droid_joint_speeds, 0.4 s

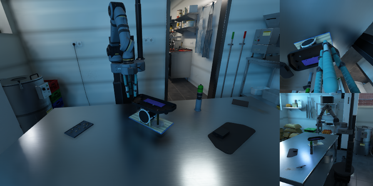R joints 14 -35 27 127 -7 30 34, 491 75 187, 1 1 -100, -35 -94 -1, 35. Torso joints 817. Base. Camera 1294 107 512, -93 3 -37, 5 100 -5

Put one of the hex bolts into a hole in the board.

[0.33, 0.24, 0.09, 0.05, 0.02, -0.16, 0.02, 0.76, 0.000, 0.000, 0.000, 0.000]
